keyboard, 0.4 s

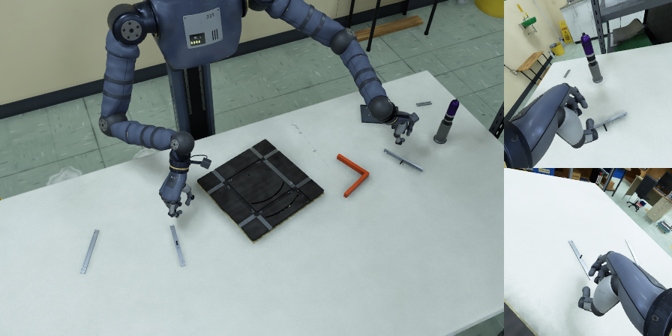R -213 1302 918, 22 97 -6, -56 8 -82, 12, tips 17 27 106, 17 66 107, 6 43 74, -10 40 66, -21 39 59. L 529 1262 1186, 24 95 -19, -63 1 -78, 13, tips 17 -27 107, 17 -67 108, 6 -43 74, -9 -40 66, -21 -39 60. Base. Camera 1369, 0 77 64, 100 0 0

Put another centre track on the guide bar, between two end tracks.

R> a10 r1 s29 k3 e15 l1
